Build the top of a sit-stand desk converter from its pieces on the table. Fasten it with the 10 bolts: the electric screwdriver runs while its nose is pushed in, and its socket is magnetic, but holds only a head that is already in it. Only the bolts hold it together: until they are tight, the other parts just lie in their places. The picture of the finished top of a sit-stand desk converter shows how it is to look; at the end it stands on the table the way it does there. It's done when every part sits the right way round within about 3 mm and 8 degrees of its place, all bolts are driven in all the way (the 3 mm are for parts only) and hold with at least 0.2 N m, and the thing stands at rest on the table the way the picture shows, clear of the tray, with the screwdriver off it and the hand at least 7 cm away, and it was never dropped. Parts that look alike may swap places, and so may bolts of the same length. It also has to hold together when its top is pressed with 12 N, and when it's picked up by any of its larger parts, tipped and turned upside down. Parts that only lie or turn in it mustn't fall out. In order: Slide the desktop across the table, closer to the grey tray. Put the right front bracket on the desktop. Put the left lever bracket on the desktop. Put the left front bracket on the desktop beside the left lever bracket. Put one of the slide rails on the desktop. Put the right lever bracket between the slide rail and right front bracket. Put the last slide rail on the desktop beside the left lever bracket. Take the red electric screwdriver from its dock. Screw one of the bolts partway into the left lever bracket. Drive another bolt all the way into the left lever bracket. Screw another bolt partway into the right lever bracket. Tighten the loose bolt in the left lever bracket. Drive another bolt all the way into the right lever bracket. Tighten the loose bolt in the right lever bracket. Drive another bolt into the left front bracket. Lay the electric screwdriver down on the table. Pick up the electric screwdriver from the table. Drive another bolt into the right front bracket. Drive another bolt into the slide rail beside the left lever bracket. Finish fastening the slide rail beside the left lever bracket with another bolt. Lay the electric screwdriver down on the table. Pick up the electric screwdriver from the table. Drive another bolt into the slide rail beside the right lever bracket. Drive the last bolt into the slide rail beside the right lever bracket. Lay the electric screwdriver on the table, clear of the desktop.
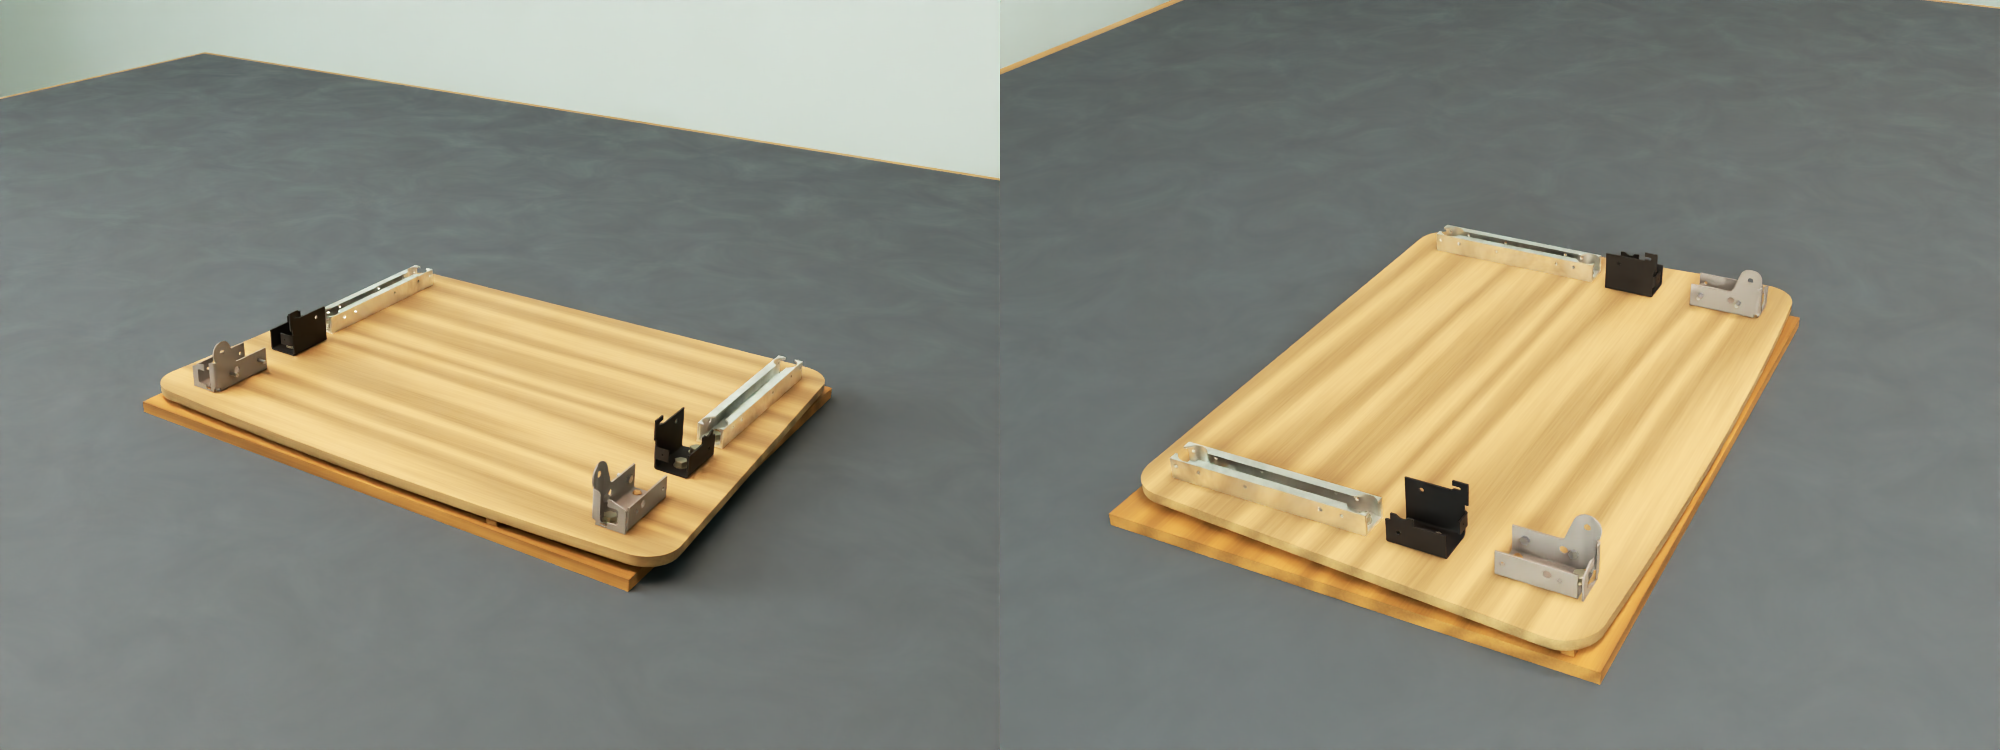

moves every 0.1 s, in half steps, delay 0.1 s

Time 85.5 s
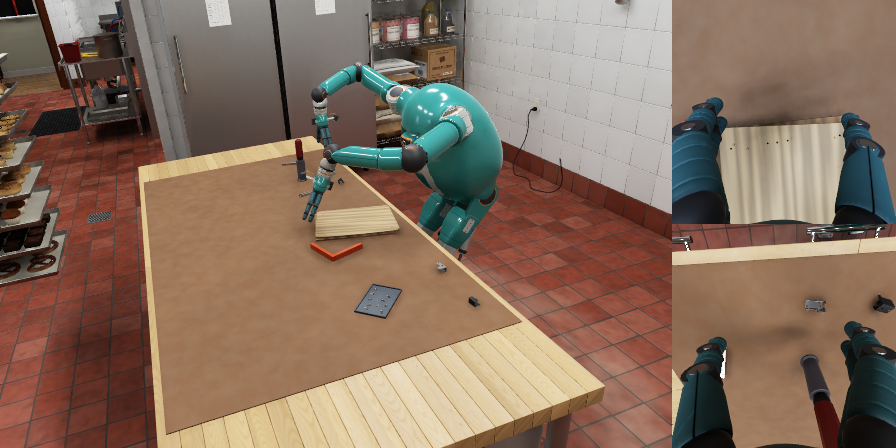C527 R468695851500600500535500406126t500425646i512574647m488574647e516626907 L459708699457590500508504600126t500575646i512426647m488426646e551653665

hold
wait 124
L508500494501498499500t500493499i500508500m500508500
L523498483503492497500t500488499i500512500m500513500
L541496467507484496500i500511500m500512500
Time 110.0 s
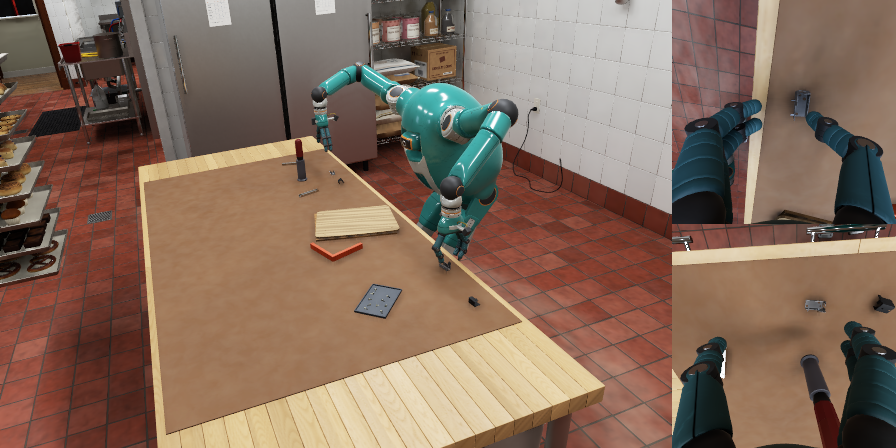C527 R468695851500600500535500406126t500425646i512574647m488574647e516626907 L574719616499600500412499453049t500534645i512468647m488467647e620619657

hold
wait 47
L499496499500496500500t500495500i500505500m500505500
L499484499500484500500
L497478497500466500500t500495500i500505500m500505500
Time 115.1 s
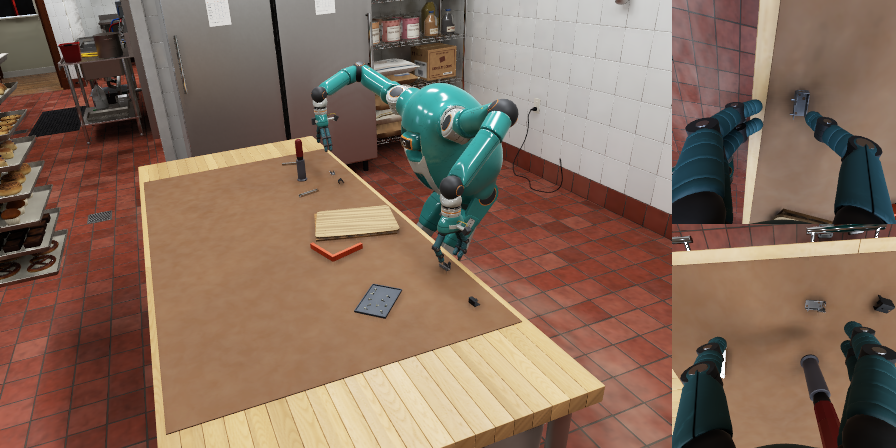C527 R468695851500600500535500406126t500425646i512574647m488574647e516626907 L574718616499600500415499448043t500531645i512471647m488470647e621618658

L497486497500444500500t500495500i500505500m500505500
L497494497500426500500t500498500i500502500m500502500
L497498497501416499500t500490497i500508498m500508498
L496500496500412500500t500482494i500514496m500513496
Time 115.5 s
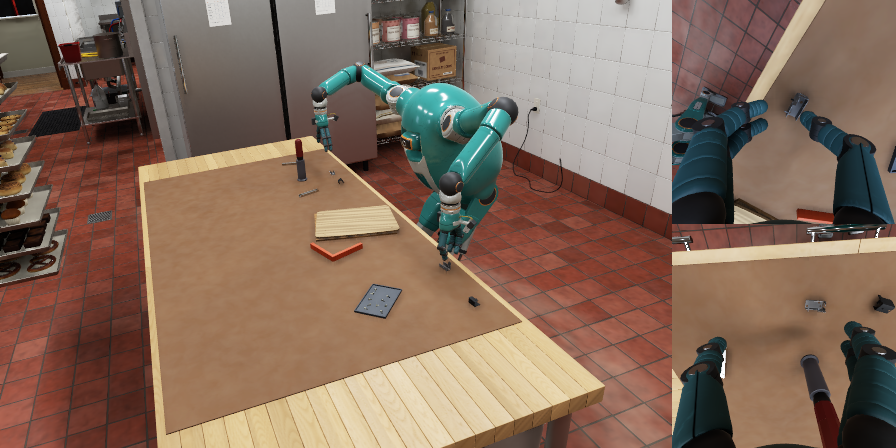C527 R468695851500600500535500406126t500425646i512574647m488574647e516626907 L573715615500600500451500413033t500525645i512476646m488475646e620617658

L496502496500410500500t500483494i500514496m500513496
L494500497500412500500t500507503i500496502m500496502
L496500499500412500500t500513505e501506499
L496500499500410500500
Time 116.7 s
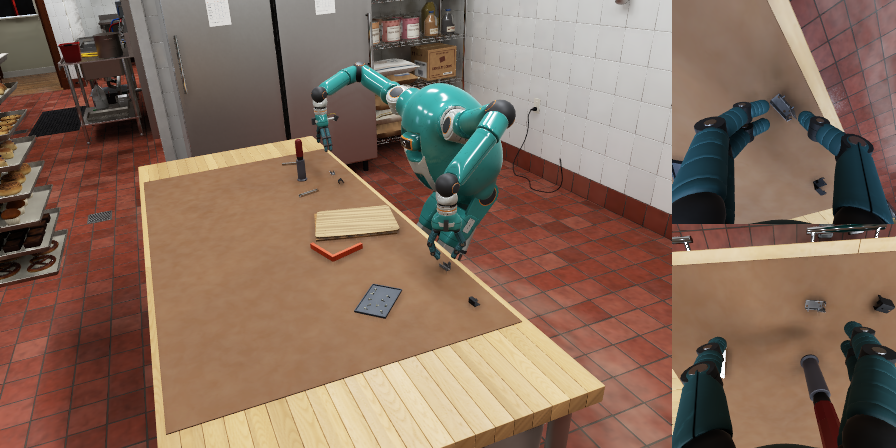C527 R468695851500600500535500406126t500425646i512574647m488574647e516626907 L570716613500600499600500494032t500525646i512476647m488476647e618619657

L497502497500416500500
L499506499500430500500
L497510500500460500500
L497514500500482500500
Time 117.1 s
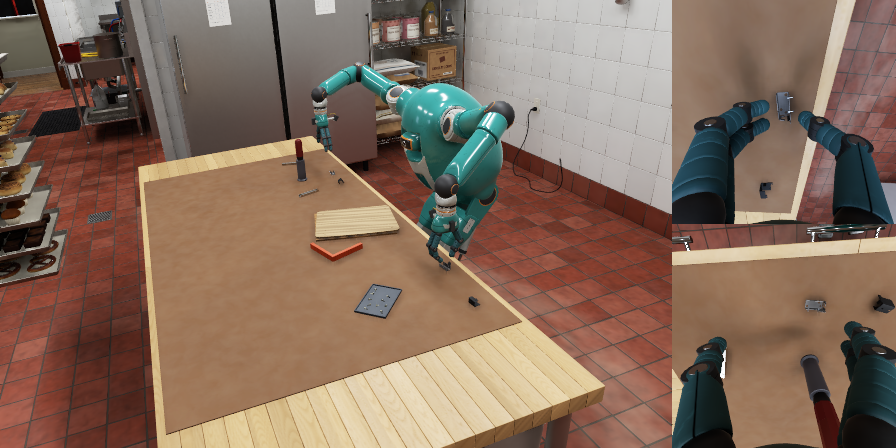C527 R468695851500600500535500406126t500425646i512574647m488574647e516626907 L569717613500600500591500542032t500525646i512476647m488476647e617620656

L500514497500490500500
L501512496500492500500
L500512500500492500500e487496499
L499516501500492500500e483494500
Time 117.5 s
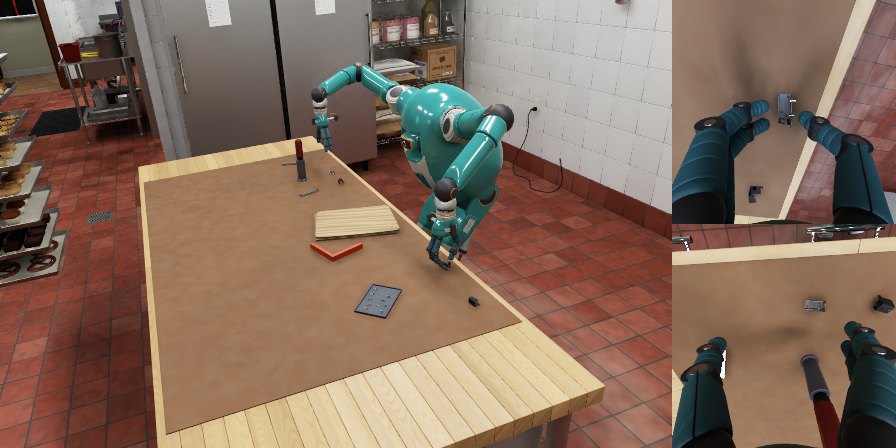C527 R468695851500600500535500406126t500425646i512574647m488574647e516626907 L569719612500600500588500548032t500525646i512476647m488476647e616621655

L500524503
L500522503e492506497
hold
hold
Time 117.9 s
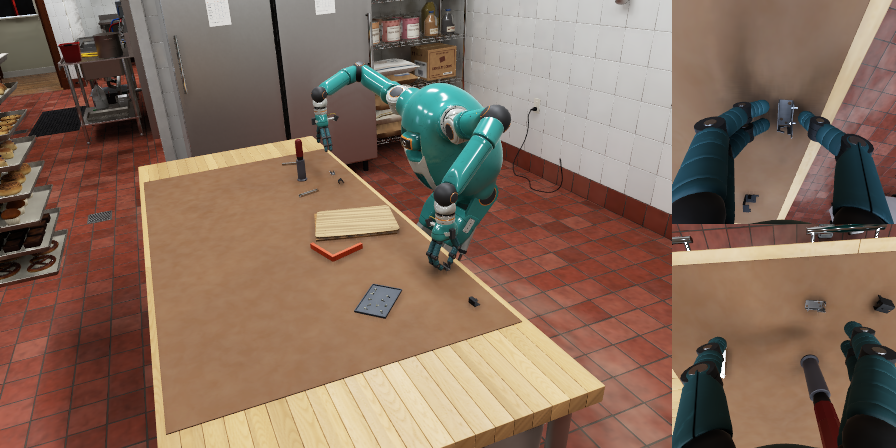C527 R468695851500600500535500406126t500425646i512574647m488574647e516626907 L569723613500600500586500550032t500525646i512476647m488476647e614622655

hold
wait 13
L500502500
hold
L501504499
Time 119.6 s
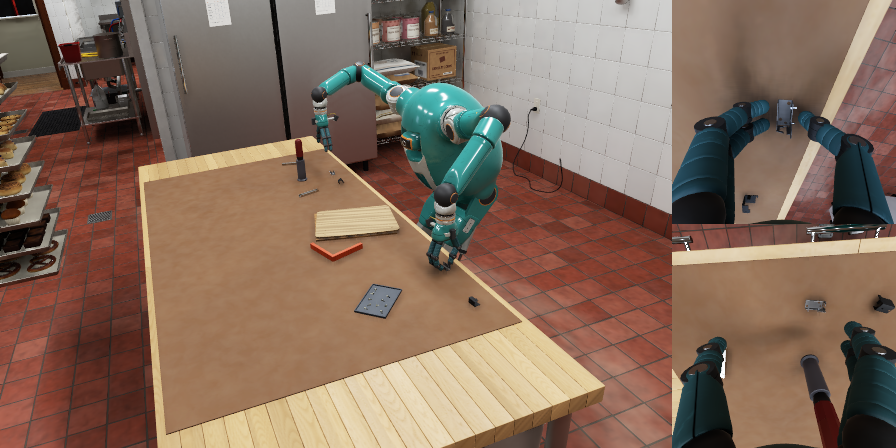C527 R468695851500600500535500406126t500425646i512574647m488574647e516626907 L569723613500600500587500550032t500525646i512476647m488476647e614622655

L501504499
L500504500
hold
L500502500
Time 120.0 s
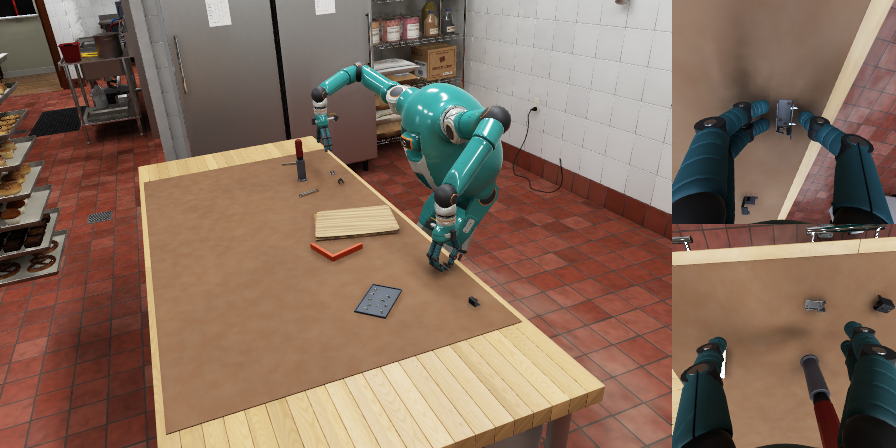C527 R468695851500600500535500406126t500425646i512574647m488574647e516626907 L569724613500600500586500550032t500525646i512476647m488476647e614623654

L500504500
hold
L500500500
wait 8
Lt500495500i500505500m500505500
hold
Lt500495500i500505500m500505500
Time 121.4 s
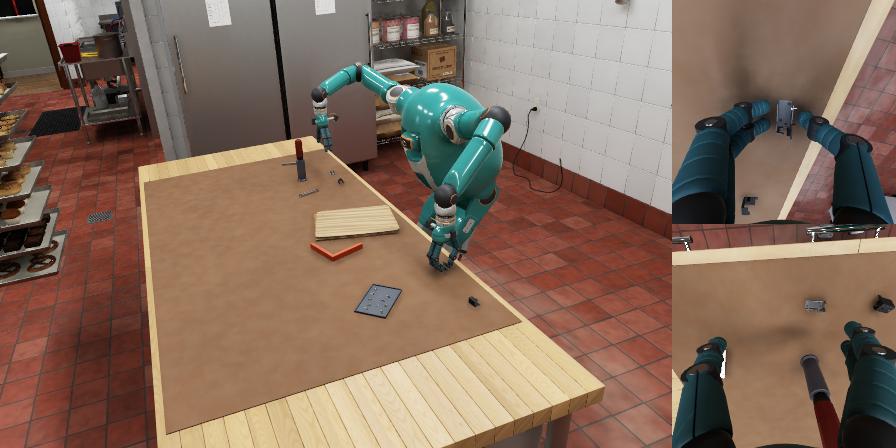C527 R468695851500600500535500406126t500425646i512574647m488574647e516626907 L569724613500600500586500550025t500522646i512479647m488479647e614623654

Lt500495500i500505500m500505500
Lt500495500i500505500m500505500
Lt500495500i500505500m500505500
Lt500495500i500505500m500505500
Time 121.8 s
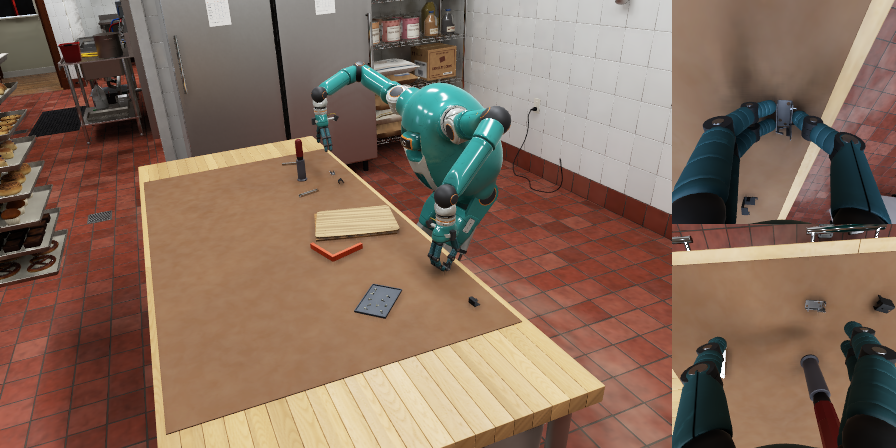C527 R468695851500600500535500406126t500425646i512574647m488574647e516626907 L569724613500600500586500550015t500517646i512484647m488484647e614623654

Lt500499500i500501500m500501500
Lt500495497i500504498m500504498
Lt500491496i500506497m500507497
Lt500488495i500508496m500508496
Lt500489496i500508497m500508497
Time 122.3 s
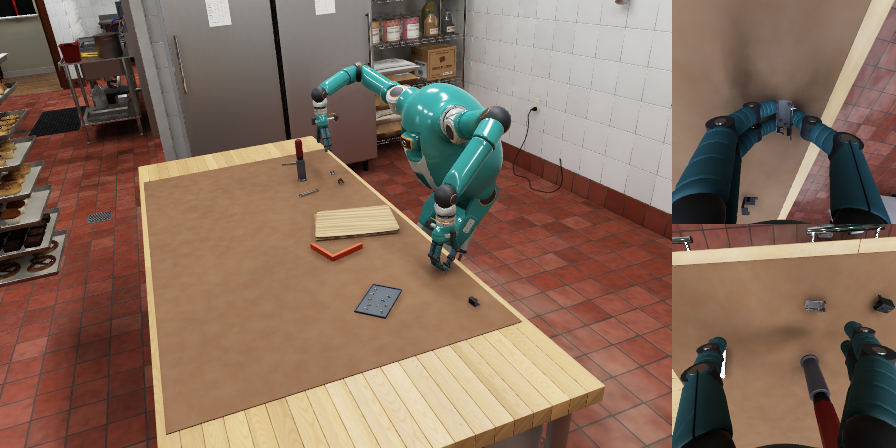C527 R468695851500600500535500406126t500425646i512574647m488574647e516626907 L569724612500600500586500550013t500516645i512486646m488486647e614623654

hold
hold
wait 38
Li500507498
hold
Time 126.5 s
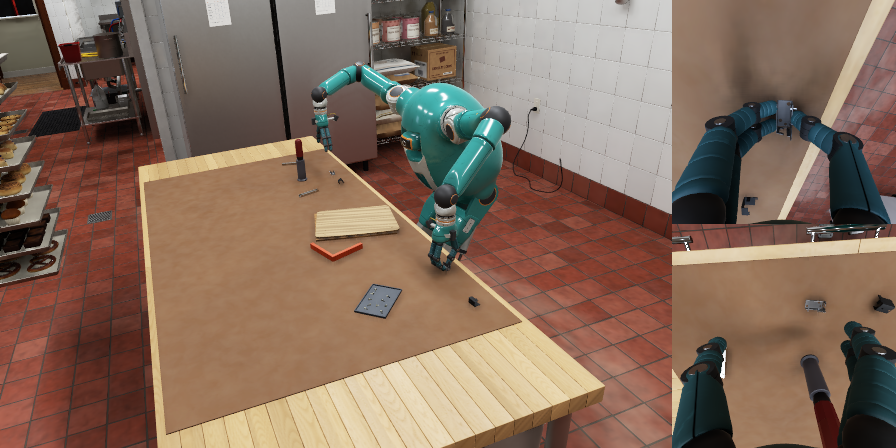C527 R468695851500600500535500406126t500425646i512574647m488574647e516626907 L569724612500600500586500550013t500515645i512486646m488486646e614623654

hold
Li500508497
hold
hold
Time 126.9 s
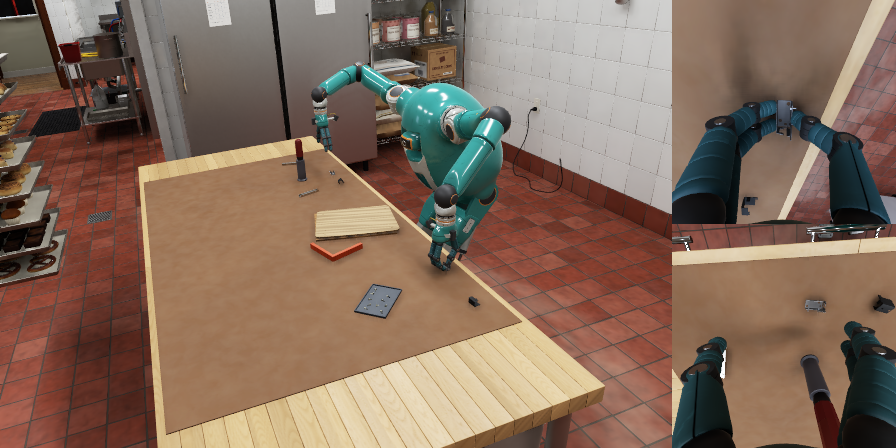C527 R468695851500600500535500406126t500425646i512574647m488574647e516626907 L569724612500600500586500550013t500515645i512485646m488486646e614623654

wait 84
L500498500
L500482500
L501458501e480452517
L496432504500508500500
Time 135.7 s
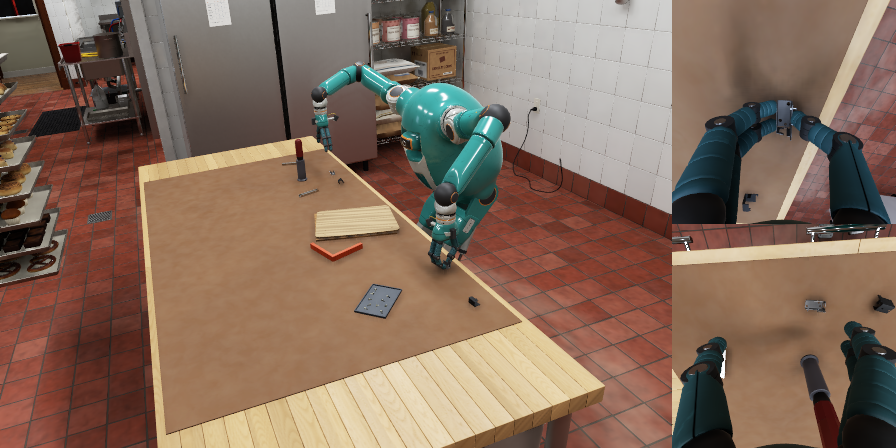C527 R468695851500600500535500406126t500425646i512574647m488574647e516626907 L569720613500600500587500550013t500515645i512486646m488486646e612618656

L487418507500522500500
L475434517500550500500
L463466526500576500500
L456490530501588499500
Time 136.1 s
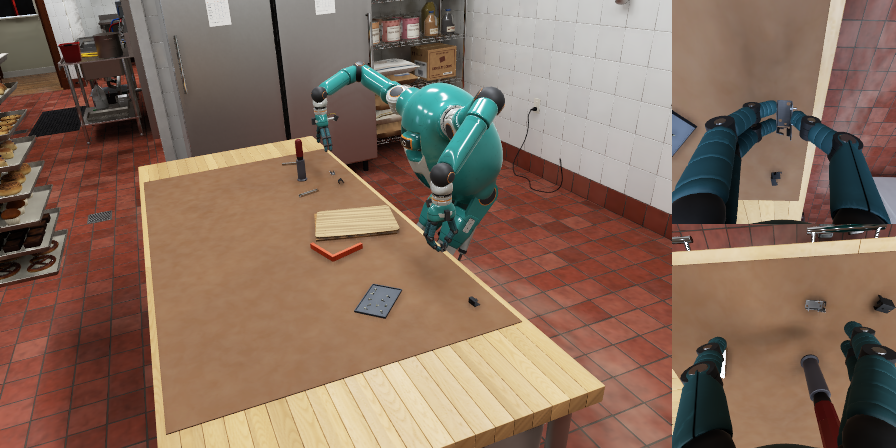C527 R468695851500600500535500406126t500425646i512574647m488574647e516626907 L564707616499600499599501517013t500515645i512486646m488486646e611609661

L455498531501592499500
L452500531501592501500
L453500533501592501500
L455500531500592500500
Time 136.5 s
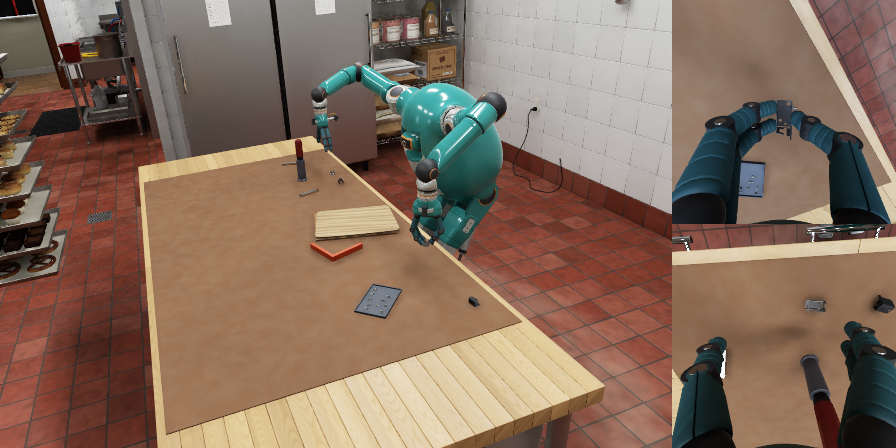C527 R468695851500600500535500406126t500425646i512574647m488574647e516626907 L554706623500600500586501449013t500515645i512486646m488486646e612615658

L455500531500592500500
L455502531500590500500e517596469
L453500530500590500500e507608470
L451500530500590500500
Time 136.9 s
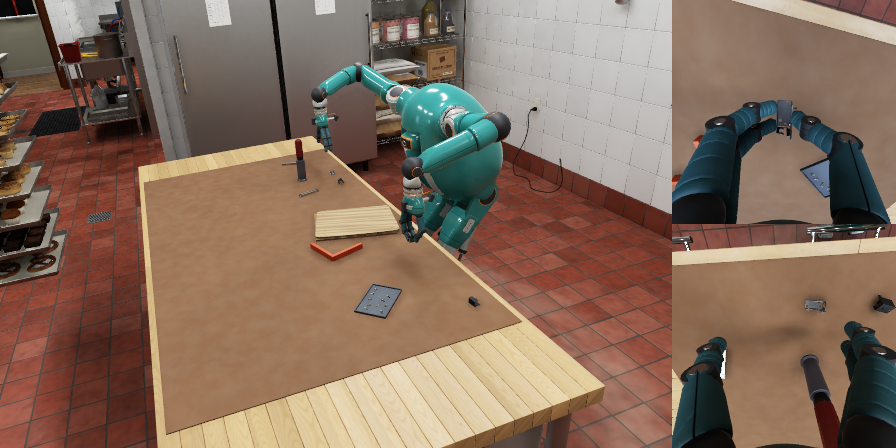C527 R468695851500600500535500406126t500425646i512574647m488574647e516626907 L544706630500600500534500406012t500515645i512486646m488486646e614633652

L451500533500592500500
L453502533500592500500
L455502531500592500500
L453502533500592500500
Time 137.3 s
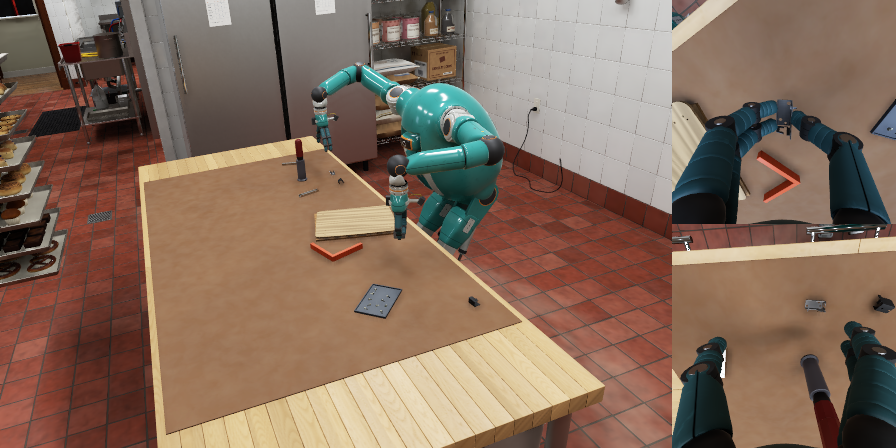C527 R468695851500600500535500406126t500425646i512574647m488574647e516626907 L534706637500600500465500406012t500515645i512486646m488486646e607648649

L453502533500592500500
L455500531500592500500
L456500533500592500500
L456500533500592500500
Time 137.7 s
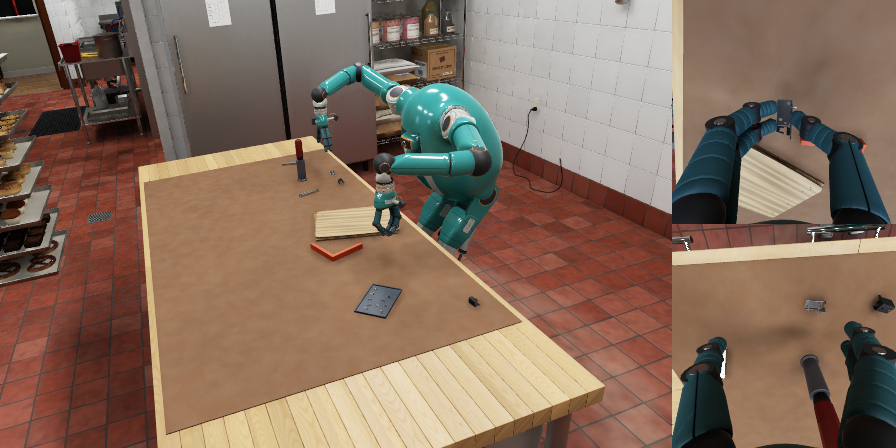C527 R468695851500600500535500406126t500425646i512574647m488574647e516626907 L524706644500600500413500451012t500515645i512486646m488486646e598655649

L455500531500592500500
L453500530501590501500
L453500533501592501500
L456500533500592500500
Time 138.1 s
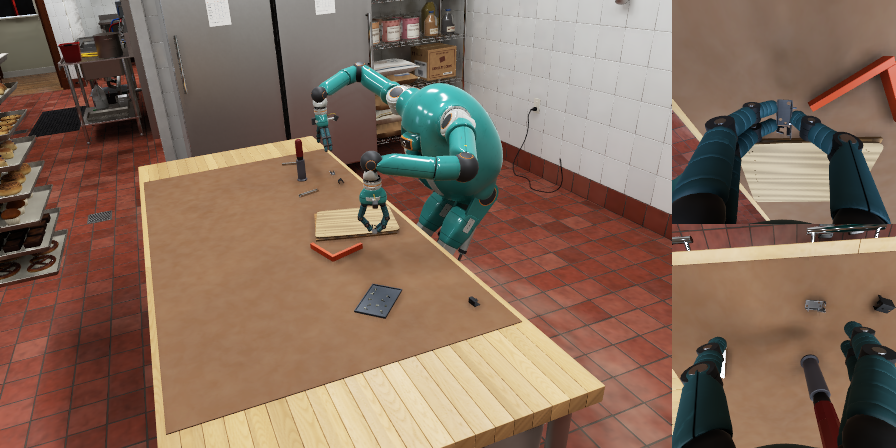C527 R468695851500600500535500406126t500425646i512574647m488574647e516626907 L514706651500600500402500518012t500515645i512486646m488486646e588659650

L455500531500592500500
L453500533499592501500
L453500533499592501500
L455500531500592500500
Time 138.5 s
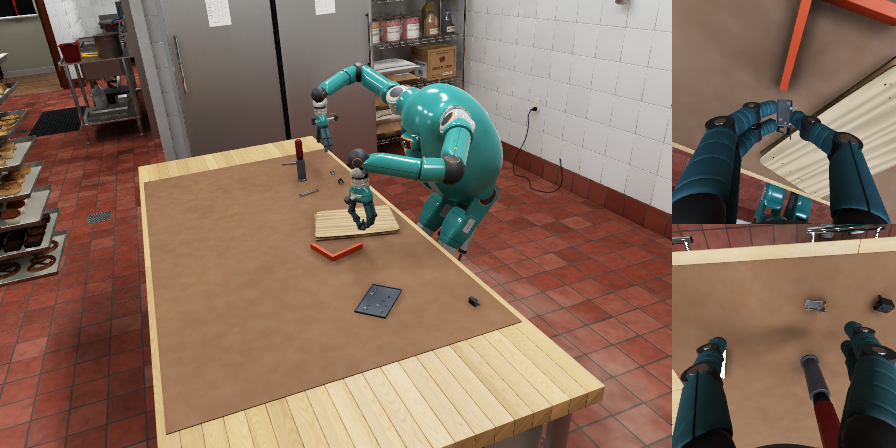C527 R468695851500600500535500406126t500425646i512574647m488574647e516626907 L504706658500600499436500577012t500515645i512486646m488486646e577661653

L455500531500592500500
L455500531500592500500
L453502533500592500500
L453502533500592500500
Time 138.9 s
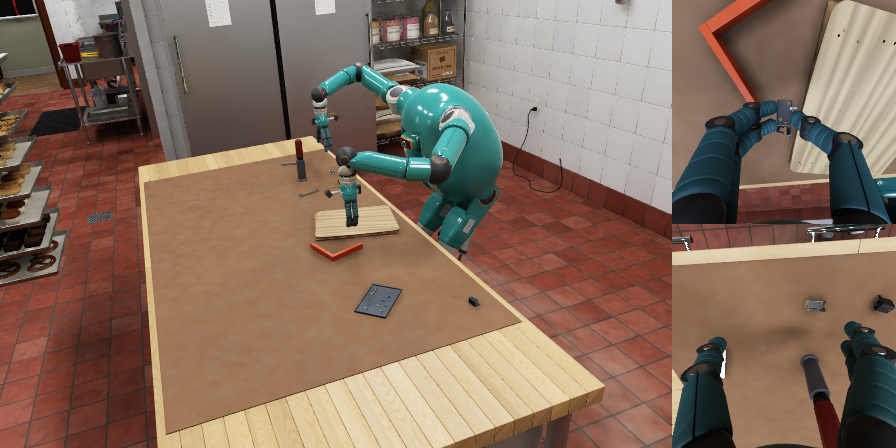C527 R468695851500600500535500406126t500425646i512574647m488574647e516626907 L494707665500600499501501600012t500515645i512486646m488486646e567661657

L453500533501592501500
L455498531501592501500
L455500531500592500500
L455500531499592501500
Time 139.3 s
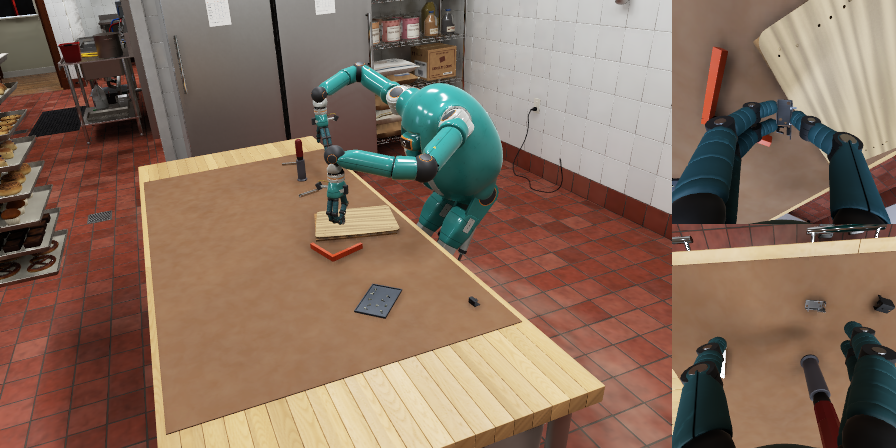C527 R468695851500600500535500406126t500425646i512574647m488574647e516626907 L484707672500600500565500576012t500515645i512486646m488486646e557660662

L455500531499592501500
L459500527500584500500
L463502526500574500500
L473512519500552500500
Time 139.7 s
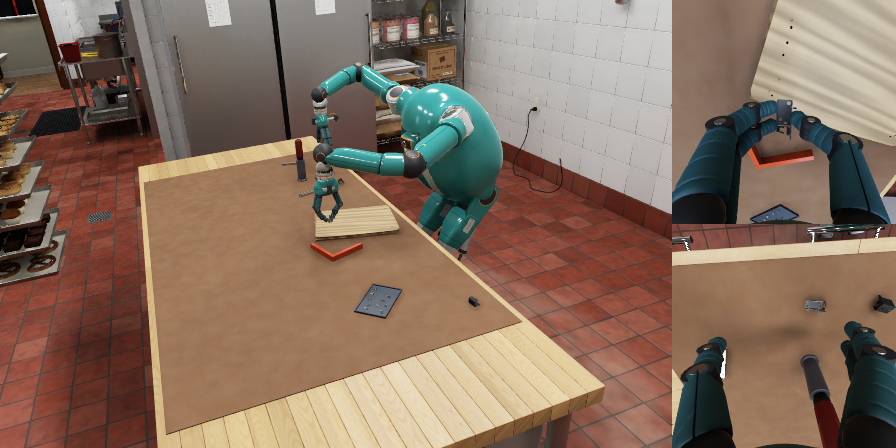C527 R468695851500600500535500406126t500425646i512574647m488574647e516626907 L474707679499600500597501523012t500515645i512486646m488486646e548659668

L486520511500530500500
L496516504500514500500
hold
L500502500
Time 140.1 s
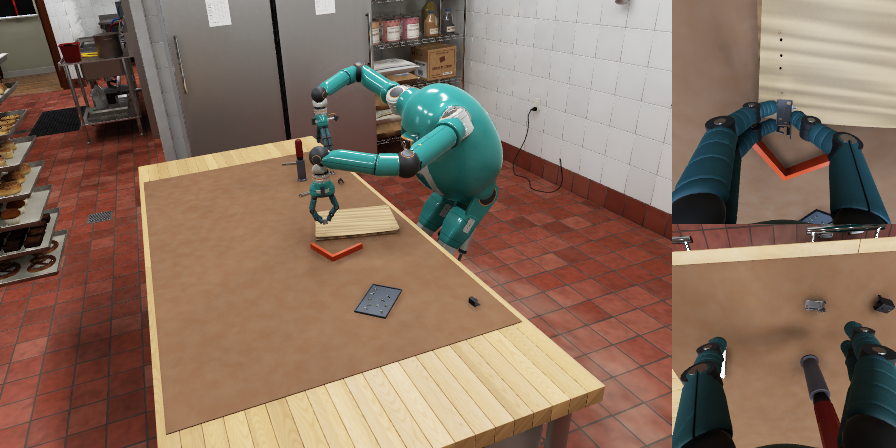C527 R468695851500600500535500406126t500425646i512574647m488574647e516626907 L473710680500600500600500509012t500515645i512486646m488486646e546660670

hold
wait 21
L496506499500502500500
L490518499500504500500
L490528499500504500500
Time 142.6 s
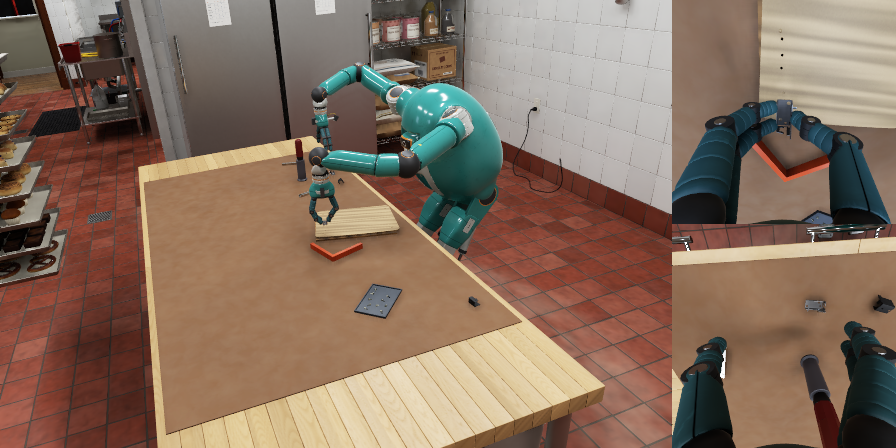C527 R468695851500600500535500406126t500425646i512574647m488574647e516626907 L472712680500600500600500508012t500515645i512486646m488486646e546660670

L493536499500504500500
L497534500
L500528500
L500516500
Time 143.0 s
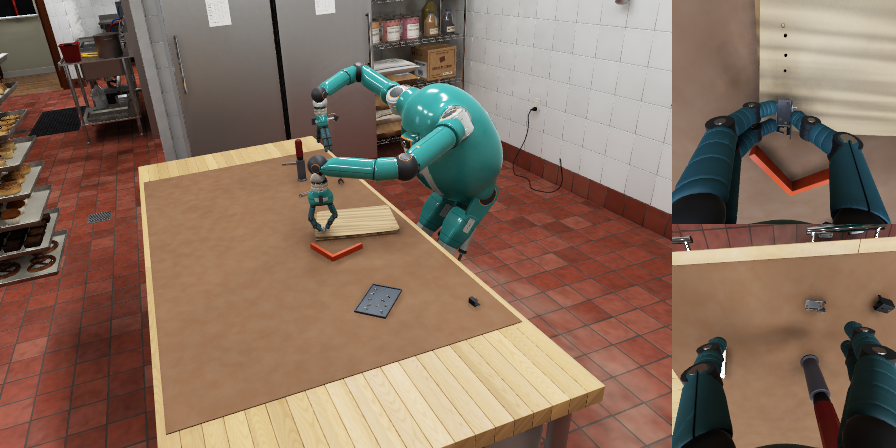C527 R468695851500600500535500406126t500425646i512574647m488574647e516626907 L471719680500600500600500506012t500515645i512486646m488486646e545663672

hold
hold
L500500500
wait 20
L500500500500498500500
L500502500500496500500
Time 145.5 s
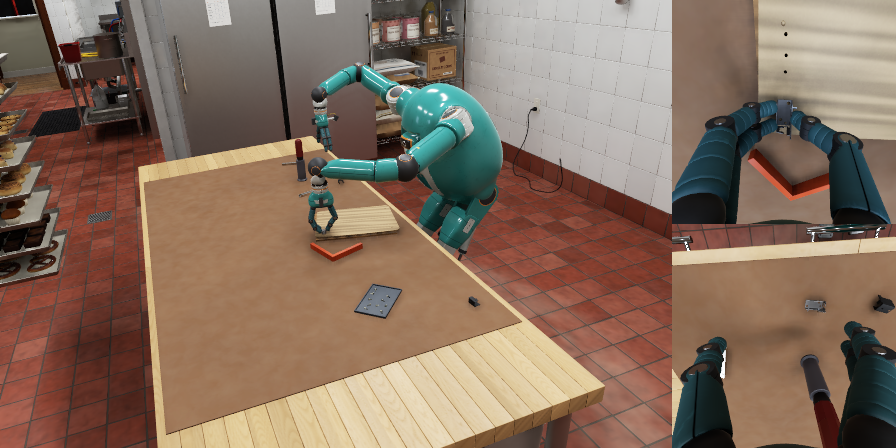C527 R468695851500600500535500406126t500425646i512574647m488574647e516626907 L471719680500600500600500506012t500515645i512486646m488486646e545664672

hold
hold
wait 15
L500502500
L500504500
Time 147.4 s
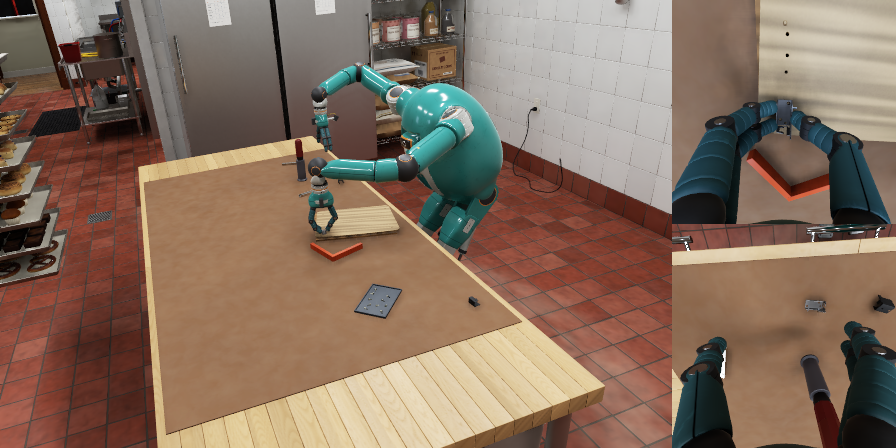C527 R468695851500600500535500406126t500425646i512574647m488574647e516626907 L471720680500600500600500508012t500515645i512486646m488486646e545664672

hold
L500504500
L500500500
hold
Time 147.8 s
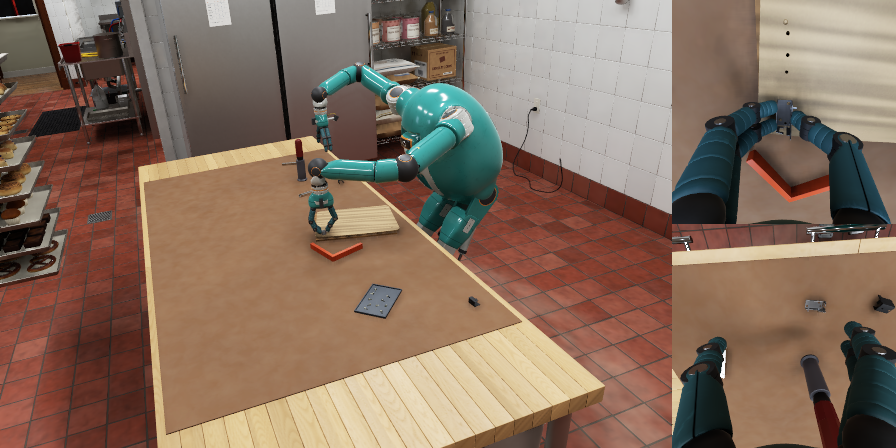C527 R468695851500600500535500406126t500425646i512574647m488574647e516626907 L471720680500600500600500508012t500515645i512486646m488486646e545664672

Li500508497
hold
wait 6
L501500501
L504502501
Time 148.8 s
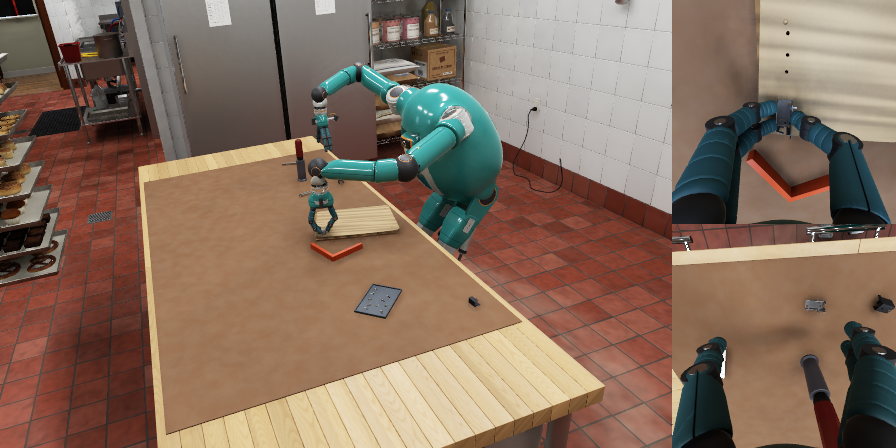C527 R468695851500600500535500406126t500425646i512574647m488574647e516626907 L471720680500600500600500508012t500515645i512486646m488486646e545664672

hold
L501500501m500509497
L500500503t500491496
L499500501
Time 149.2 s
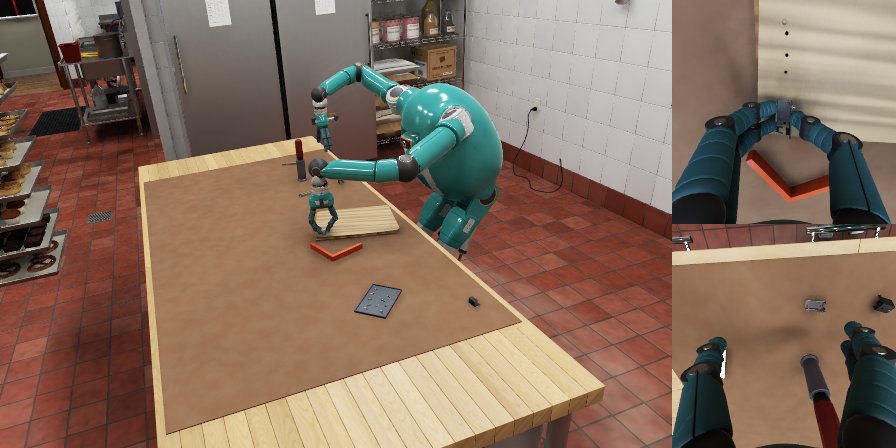C527 R468695851500600500535500406126t500425646i512574647m488574647e516626907 L471720680499600500600501508012t500515645i512485646m488485646e545664672

hold
hold
L500500500
L500500497
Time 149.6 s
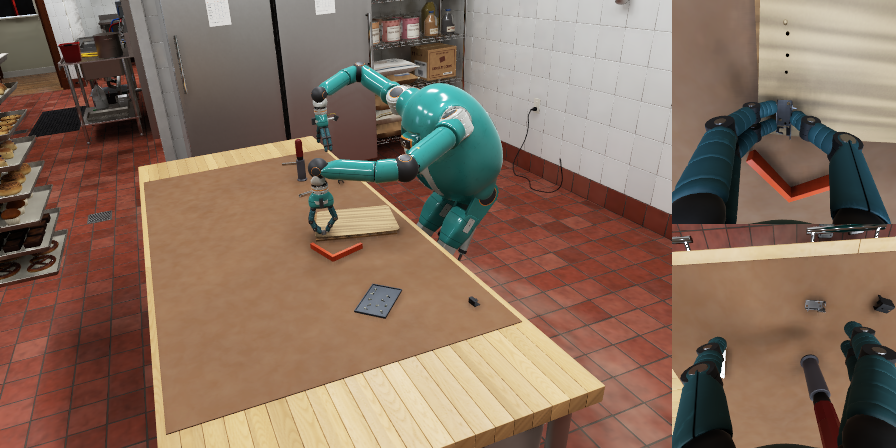C527 R468695851500600500535500406126t500425646i512574647m488574647e516626907 L471720680500600500600500508012t500515645i512485646m488486646e545664672

L501500499
hold
hold
hold
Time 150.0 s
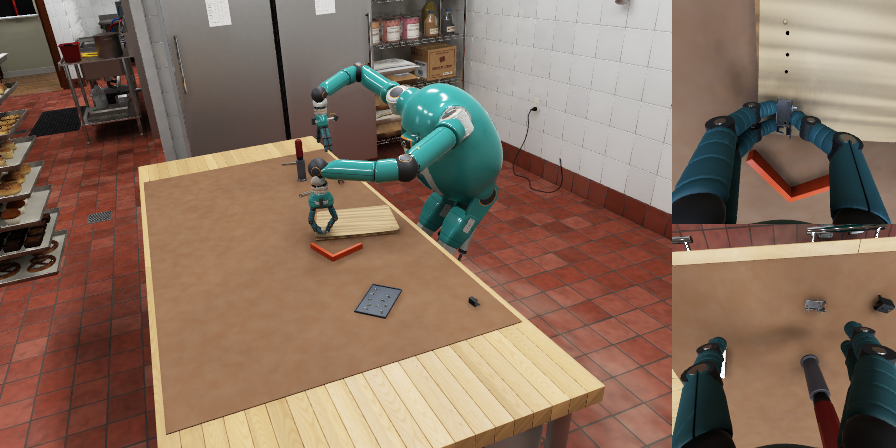C527 R468695851500600500535500406126t500425646i512574647m488574647e516626907 L471720680499600500600501508012t500515645i512486646m488486646e545664672

L501500501
hold
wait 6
L500502500
L501502501
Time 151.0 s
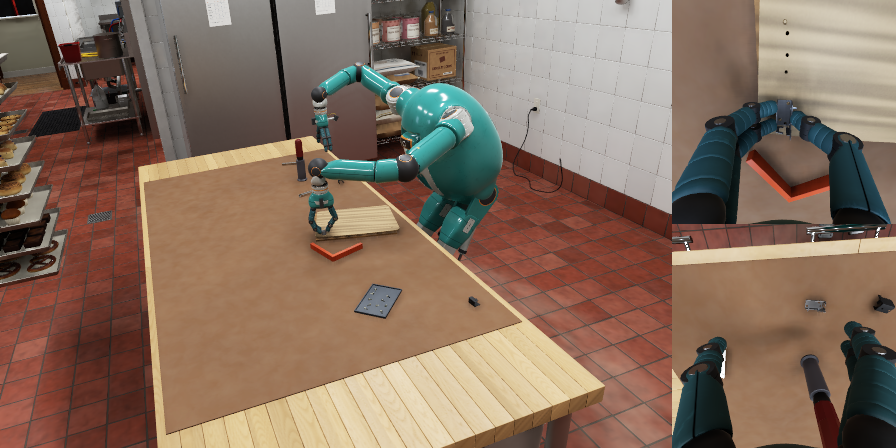C527 R468695851500600500535500406126t500425646i512574647m488574647e516626907 L471720680499600500600501508012t500515645i512486646m488486646e545664672

L500500500
L500500500
hold
hold
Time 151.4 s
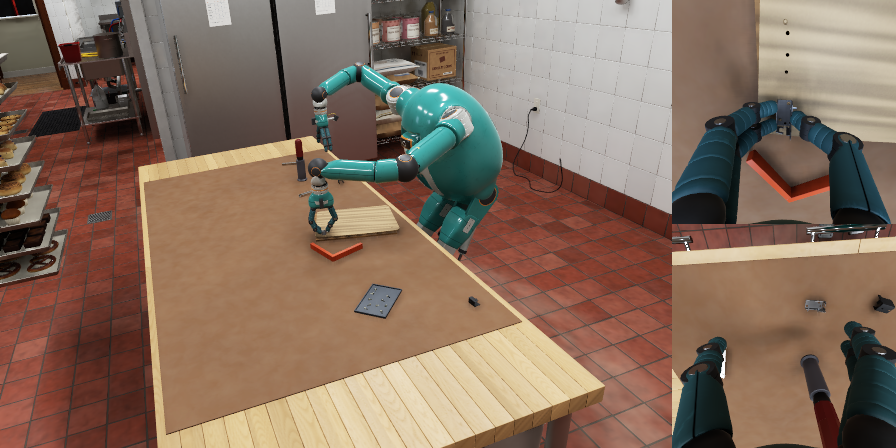C527 R468695851500600500535500406126t500425646i512574647m488574647e516626907 L471720680500600500600500508012t500515645i512486646m488486646e545664672

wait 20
Lt500492497m500508497
L501500501t500496499i500503499m500504499
Lt500501500i500499500m500499500
Lt500502500i500498500m500498500
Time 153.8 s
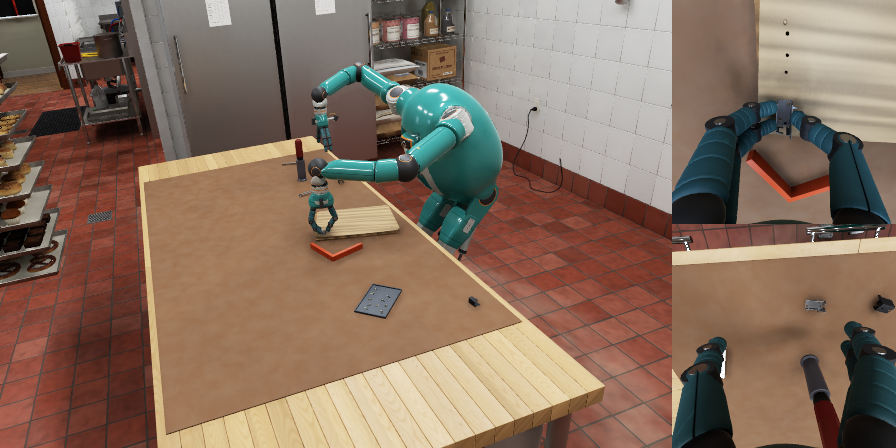C527 R468695851500600500535500406126t500425646i512574647m488574647e516626907 L471720680499600500600501508014t500516645i512485646m488485647e545664672

Lt500503500i500497500m500497500
Lt500504500i500496500m500496500
Lt500505500i500495500m500494500
Lt500504500
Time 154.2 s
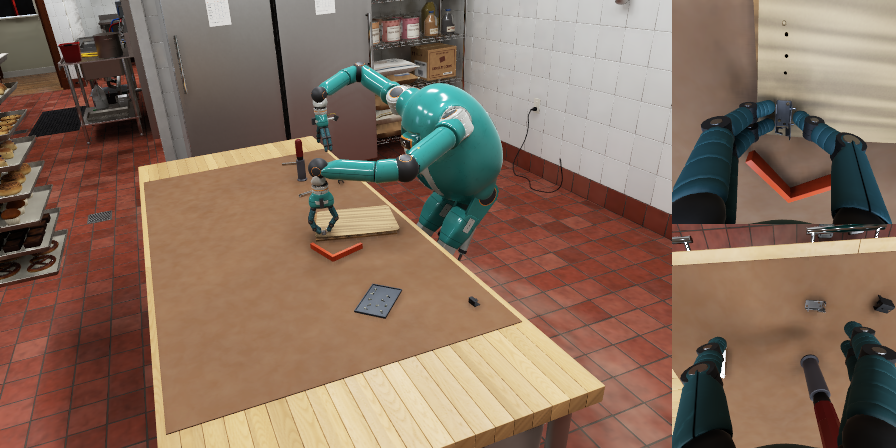C527 R468695851500600500535500406126t500425646i512574647m488574647e516626907 L471720680500600500600500508023t500520645i512481646m488480647e545664672

Lt500503500i500497500m500497500
hold
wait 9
L500492500
L500480500
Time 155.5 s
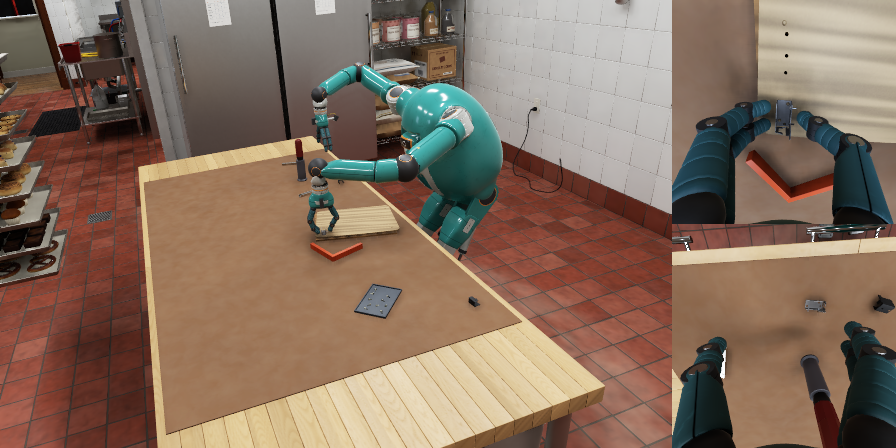C527 R468695851500600500535500406126t500425646i512574647m488574647e516626907 L471720680500600500600500508029t500523645i512478647m488477647e545664672

L500466500
L500458500
L500458500
L500468500
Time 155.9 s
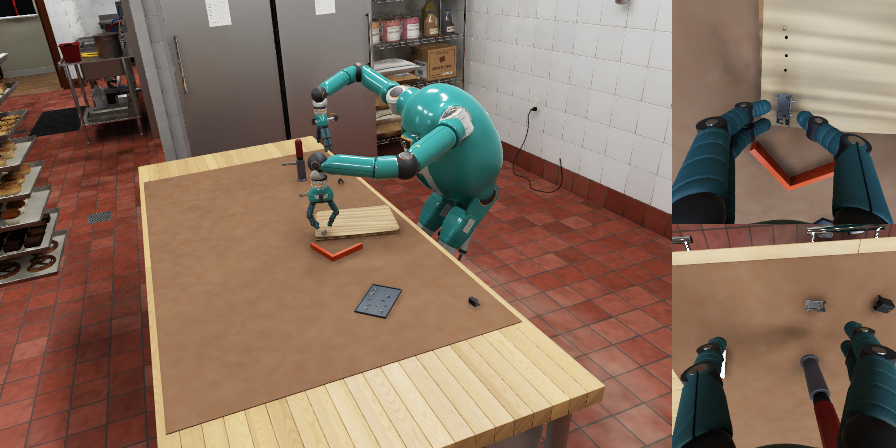C527 R468695851500600500535500406126t500425646i512574647m488574647e516626907 L471712680499600500600501508029t500523645i512478647m488477647e545660671

L500480500
hold
hold
hold
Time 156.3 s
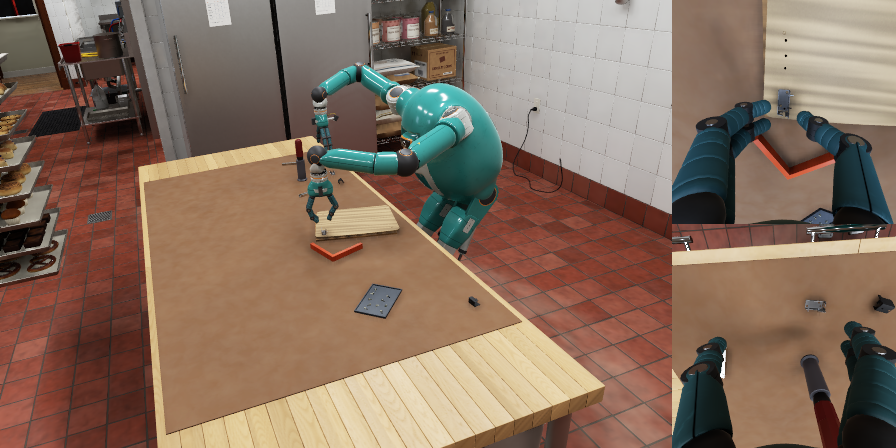C527 R468695851500600500535500406126t500425646i512574647m488574647e516626907 L471709680500600500600500508029t500523645i512478647m488477647e545659671

hold
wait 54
L500494500
L501484501
L501484501
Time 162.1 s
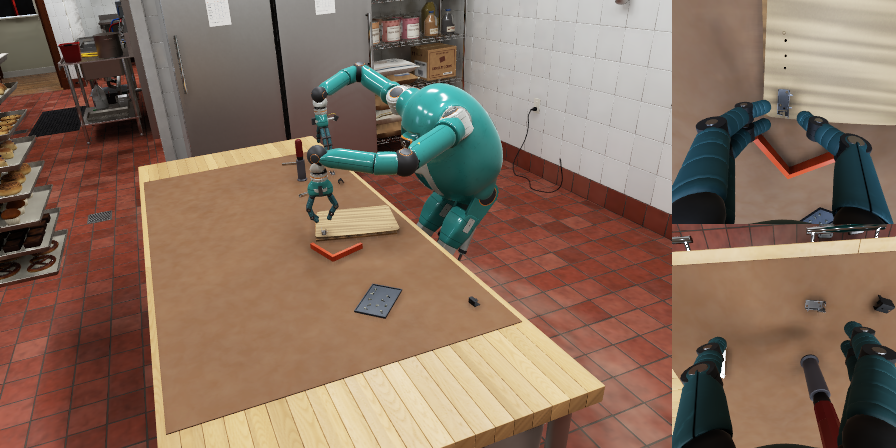C527 R468695851500600500535500406126t500425646i512574647m488574647e516626907 L471707680500600500600500508029t500523645i512478647m488477647e545658671

hold
hold
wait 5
B500501500
B500506500
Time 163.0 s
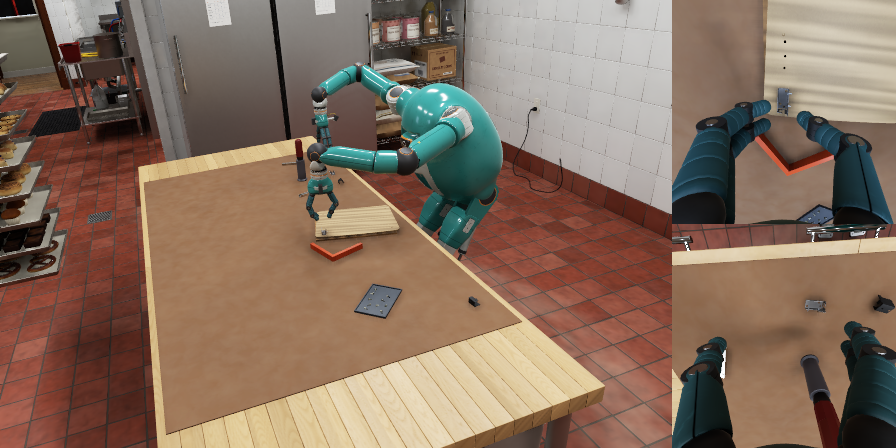C527 R468695851500600500535500406126t500425646i512574647m488574647e516626906 L471707680500600500600500508029t500523645i512478647m488477647e545657670

B500512500
B500519500
B500524500
B500528500
